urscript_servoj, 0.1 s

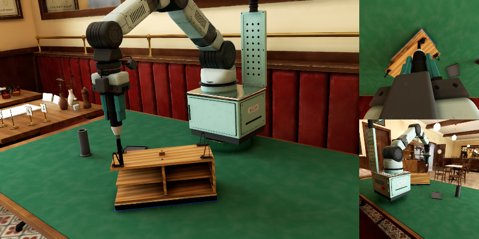R joints -5 45 3 69 -2 66 -5, 593 43 296, 0 0 -100, 24 -97 0, 33. Camera 1178 846 573, -69 -66 -30, -67 74 -8
servoj([-0.0941, 0.7804, 0.0517, 1.1984, -0.0409, 1.1591, -0.0922])
rq_move(165)

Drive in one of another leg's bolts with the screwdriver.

servoj([-0.0935, 0.7776, 0.0526, 1.2038, -0.0396, 1.1646, -0.0933])
rq_move(254)
